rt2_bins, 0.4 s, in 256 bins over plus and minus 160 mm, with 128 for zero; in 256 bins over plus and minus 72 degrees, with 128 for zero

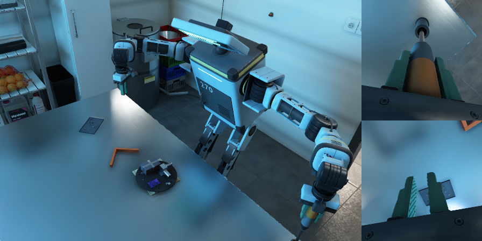R 481 -297 292, 0 1 -100, 87 50 0, 17. L 364 743 268, 0 0 -100, -49 87 0, 34. Base. Camera 1128 898 1113, -53 -60 -60, -77 64 5

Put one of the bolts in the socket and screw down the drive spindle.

0 128 128 128 128 128 128 216 128 128 150 128 128 128 255 128 128 128
